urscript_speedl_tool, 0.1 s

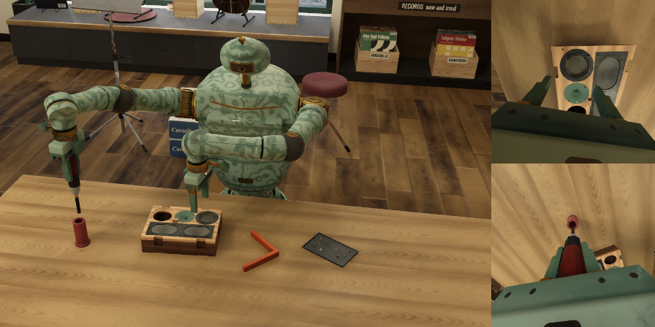R -501 830 1369, 1 100 -1, 28 1 96, 31. L -138 973 1441, 1 100 -1, -32 -1 -95, 80. Base. Camera 1089, 0 50 87, 100 -1 0

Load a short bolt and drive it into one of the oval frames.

speedl(in_tool([-0.007, 0.000, -0.002, 0.00, 0.00, 0.00]), a=5) # right
rq_move(204) # right
speedl(in_tool([0.004, 0.000, 0.000, 0.00, 0.00, 0.00]), a=5) # left
rq_move(70) # left
set_base([0.030, 0.162, 0.01])
